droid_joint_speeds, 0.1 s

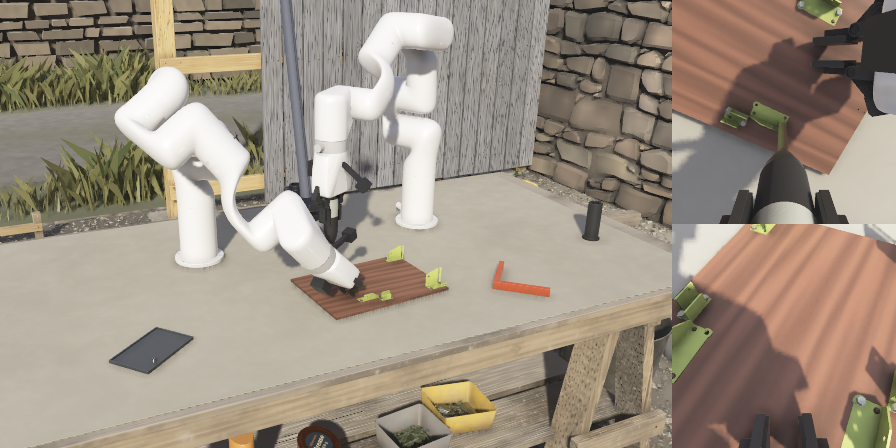R joints -40 43 57 129 12 40 -117, 427 -80 36, -35 62 -70, 87 50 0, 16. L joints 66 4 -8 120 1 55 87, 319 -74 180, 1 -1 -100, 50 -87 1, 34. Camera 1772 -748 765, -84 40 -36, 43 91 1

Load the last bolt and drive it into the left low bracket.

[0.00, 0.00, 0.00, 0.00, 0.00, 0.00, 0.00, 0.82, 0.00, -0.05, 0.01, -0.04, -0.01, 0.08, 0.01, 0.78]
